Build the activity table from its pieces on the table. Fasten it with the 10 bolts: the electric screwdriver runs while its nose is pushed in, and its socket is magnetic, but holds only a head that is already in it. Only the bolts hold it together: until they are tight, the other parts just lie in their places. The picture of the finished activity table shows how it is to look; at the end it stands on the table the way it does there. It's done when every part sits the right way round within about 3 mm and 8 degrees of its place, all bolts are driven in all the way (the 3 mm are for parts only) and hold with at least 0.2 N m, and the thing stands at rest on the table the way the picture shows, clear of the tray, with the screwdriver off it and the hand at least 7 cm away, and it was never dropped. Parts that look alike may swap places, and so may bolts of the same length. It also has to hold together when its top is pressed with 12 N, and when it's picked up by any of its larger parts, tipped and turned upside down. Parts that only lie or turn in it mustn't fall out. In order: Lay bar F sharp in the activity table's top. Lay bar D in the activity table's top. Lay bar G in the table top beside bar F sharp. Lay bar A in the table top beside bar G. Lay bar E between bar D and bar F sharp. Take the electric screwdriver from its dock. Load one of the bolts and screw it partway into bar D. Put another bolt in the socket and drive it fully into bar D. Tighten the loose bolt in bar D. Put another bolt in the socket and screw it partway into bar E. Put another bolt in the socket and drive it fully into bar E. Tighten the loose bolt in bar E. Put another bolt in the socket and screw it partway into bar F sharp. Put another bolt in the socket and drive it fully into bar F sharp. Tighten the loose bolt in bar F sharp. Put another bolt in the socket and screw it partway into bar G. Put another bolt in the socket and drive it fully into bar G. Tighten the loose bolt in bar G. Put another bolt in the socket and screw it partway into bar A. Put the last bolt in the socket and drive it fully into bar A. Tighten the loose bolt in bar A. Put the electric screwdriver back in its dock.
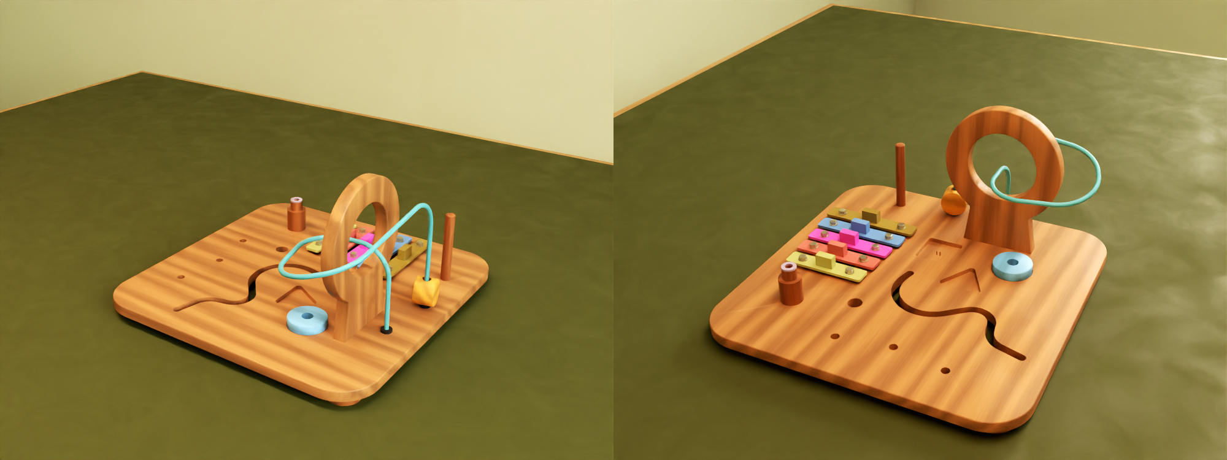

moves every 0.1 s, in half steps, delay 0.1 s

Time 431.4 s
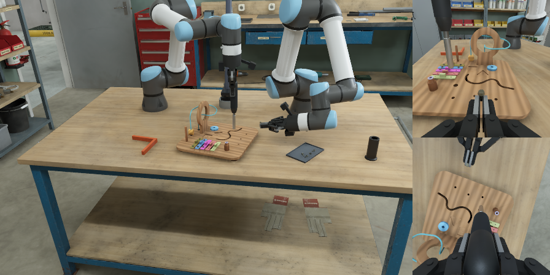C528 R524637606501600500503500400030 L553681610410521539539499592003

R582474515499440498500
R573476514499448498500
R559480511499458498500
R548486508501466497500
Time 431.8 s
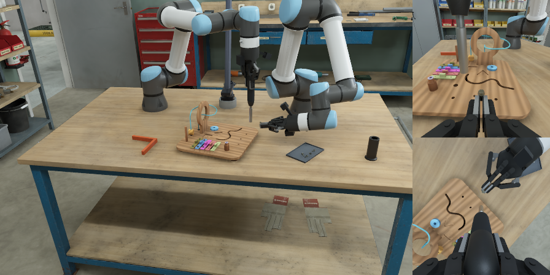C528 R540632609501600500541499409030 L553681610410521539539499592003

R534494507502474499500
R525500504500482500500
R516502503499490498500
R509504501499494498500
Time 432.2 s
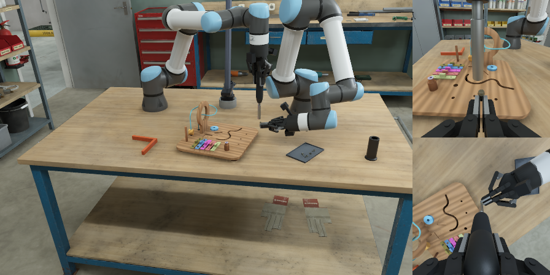C528 R548631610501600501559500419030 L553681610410521538539499592003

R504504501
hold
hold
hold
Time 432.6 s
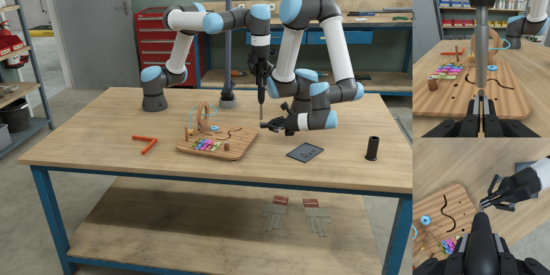C528 R549632610502600500561499421030 L553681610410521538539499592003

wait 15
R498504501
R496512501
R496512501
R498508501
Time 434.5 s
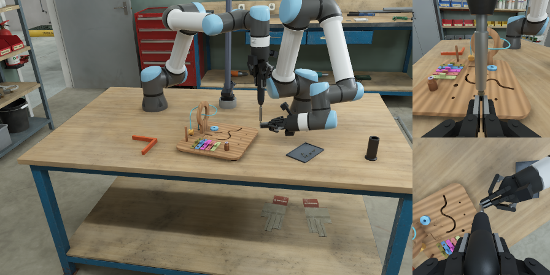C528 R549634611502600501561499421030 L553681610410521538539499592003

R500504500
R500504500
hold
R500502500 L500498500
hold
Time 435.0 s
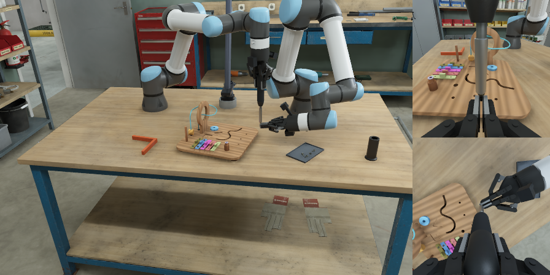C528 R549635611502600500561499421030 L553682610410521538539499592003

hold
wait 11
R500502500500514500500
R500502500500530500500
R500502500500538500500
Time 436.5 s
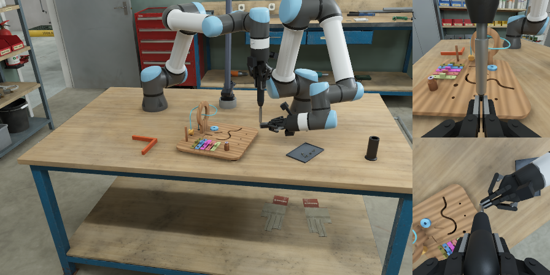C528 R549635611502600501555499416030 L553681610410522538539499592003

R500500500500538500500
R500498500500538500500
R500498500500538500500
R500498500500540500500
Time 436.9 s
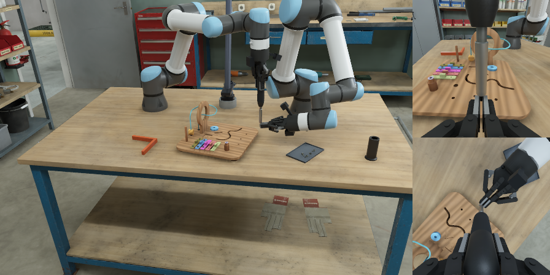C528 R549635611502600501525500403030 L553681610410521538539499592003

R500498500500540500500
R500498500500538500500
R500498500500538500500
R500498500500538500500
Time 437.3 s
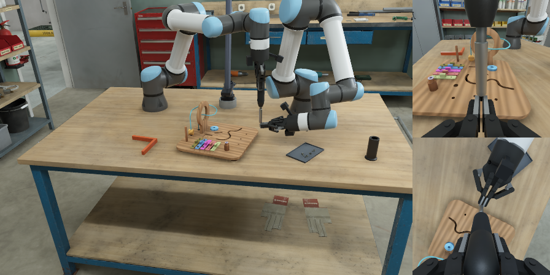C528 R549635611502600501499501400030 L553681610410521538539499592003

R500498500500540500500
R501498502498538501500
R501498502498538501500
R500498500500538500500
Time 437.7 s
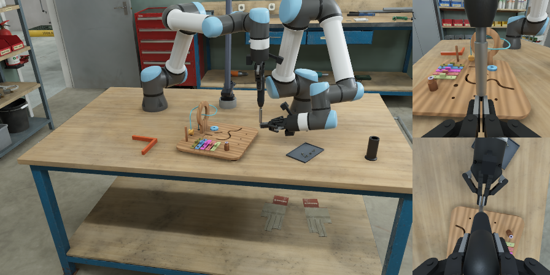C528 R549635611502600500470501405030 L553681610410521538539499592002

R500498500500538500500
R500498500498526501500
R500500500
R499502498500494500500
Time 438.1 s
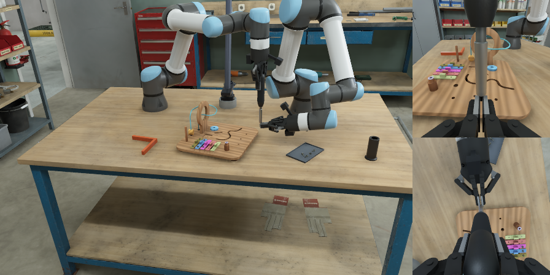C528 R549635611502600500450501414030 L553681610410521538539499592002

R499502498498486501500
R500502500498488501500
R500500500
hold
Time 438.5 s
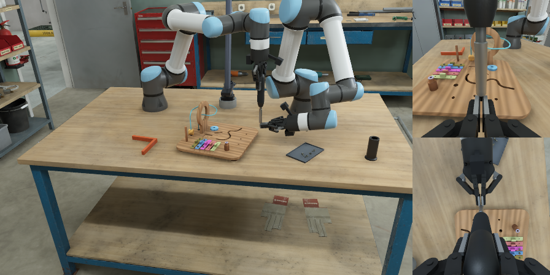C528 R549636611502600501456501410030 L553681610410522538539499592003

hold
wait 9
L500500500501500502514
L500500500501500502506
hold
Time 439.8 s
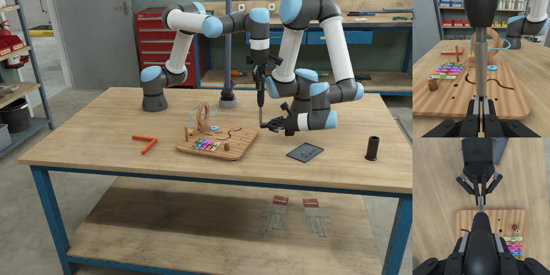C528 R549636611502600500456501410030 L553682610410521538539499592014

hold
hold
hold
hold
hold
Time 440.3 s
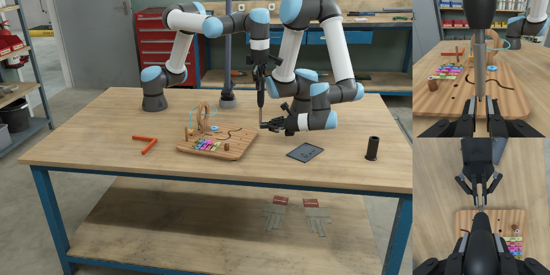C528 R549636611502600500456501410030 L553681610410521538539499592012

hold
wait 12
R500496500 L502500499
R500486500 L511500496
R497476499 L523500492497500499500
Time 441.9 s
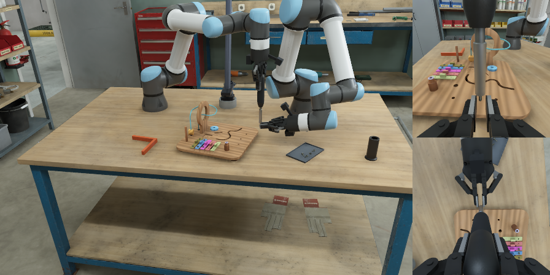C528 R549635611502600500456501410030 L554681610410521538539499592012

R487474500500504500500 L533502486489502500500
R472482499500508500500 L538502482477506502500
R447500500500514500500 L532504482458512502500
R426516501500520500500 L524506485444516503500
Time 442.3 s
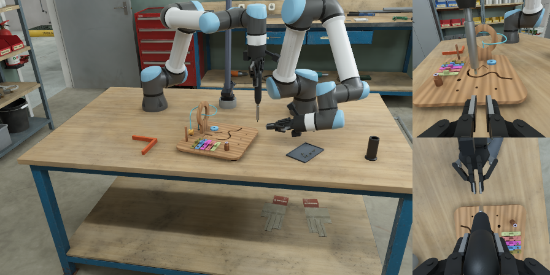C528 R544631611502600500452501412030 L561682607411525538542511590012

R407524502500524500500 L521506488439520503500
R401526502500524500500 L519506489439522503496
R396528501498526501500 L519506489437524502500
R397528503499526503500 L521508488439526501500
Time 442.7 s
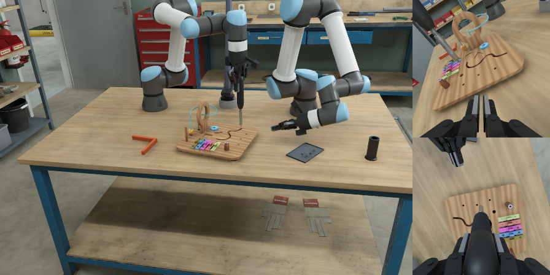C528 R524637612502600500437501422030 L565683604416539536553550569007

R399526503499526503500 L521506488441528500500
R404526501501524502500 L521506488442530500500
R416522503501520502500 L519506487442534500500
R433520503499516503500 L519508487444536499500
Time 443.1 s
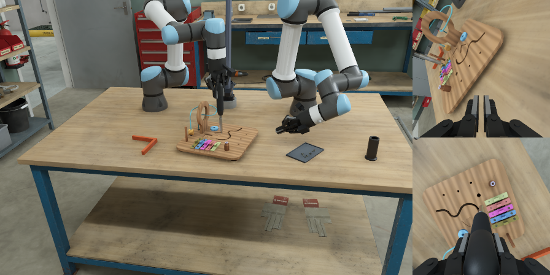C528 R503644612502600499424500435030 L570685601423554533563573527006

R454516502499512503500 L519506489446536498500
R468514499501508502500 L521506488448538498500
R478510497500506500500 L521506488448542498500
R485510499500504500500 L521506488450544497500
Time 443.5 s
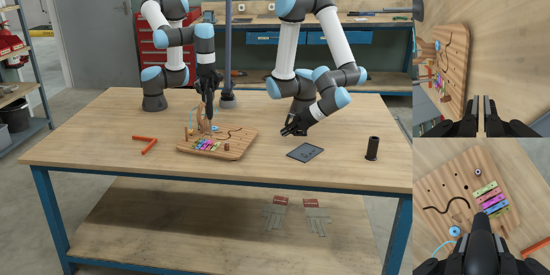C528 R493648612501600498419500442030 L574686599432567530563574478006

R491510499 L521506488452544496500
R494512500500502500500 L521506488454546495500
L521506488456548495500
L521506488457550494500
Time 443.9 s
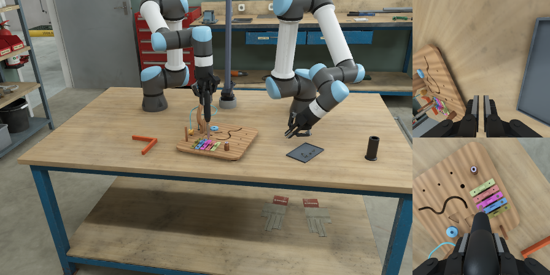C528 R491650612501600499418500443030 L579688596443578525549557434006

L521506488459552493500
L521506488461552493500
L521506488463552492500
L519506489465554491500
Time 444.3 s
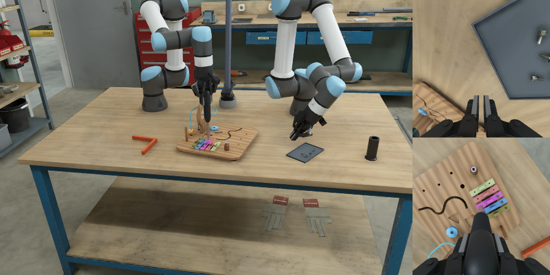C528 R491650612501600498418500443030 L584689593455587521518531407006

L519506489467556491500
L521506488469556490500
L522506486471558489500
L521506486472558487500
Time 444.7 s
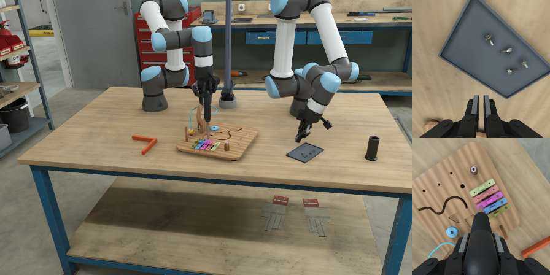C528 R491650612501600498418500443030 L589691590470594514472505404006

L521504488474560486500
L521504488478560487500
L521506488480560486500
L521506488481560483500
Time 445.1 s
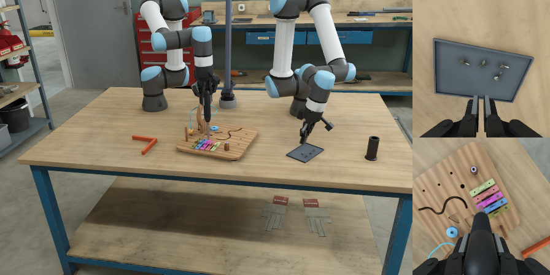C528 R491650612501600498418500443030 L593692588482598509437495423006

L519506489485560482500
L519508489488556483500
L516512490491544486500
L511516494494532489500
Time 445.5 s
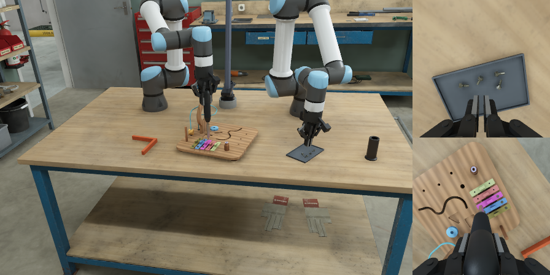C528 R491650612501600498418500443030 L598693585496600503410498457006

L508516497497520492500
L504514499499510496500
L502510499
hold
